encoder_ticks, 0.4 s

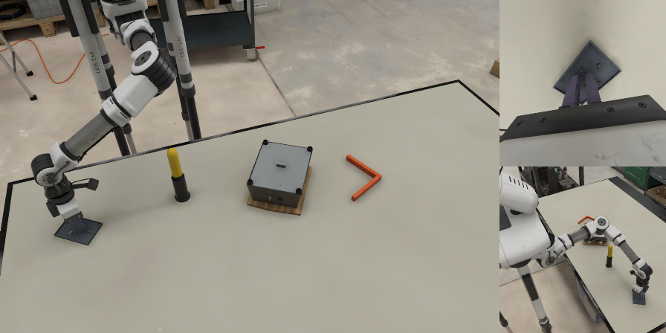R joints -11 98 115 92 81 65 -5, 705 -277 24, 0 0 -100, 95 31 0, 13. Torso joints 639. Base. Camera 1526 21 954, -67 18 -72, 30 95 -4
1927,3167,3361,3090,2975,2786,1992,13,639,0,0,2048

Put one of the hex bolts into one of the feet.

1932,3160,3370,3085,2985,2779,1983,13,639,0,0,2048
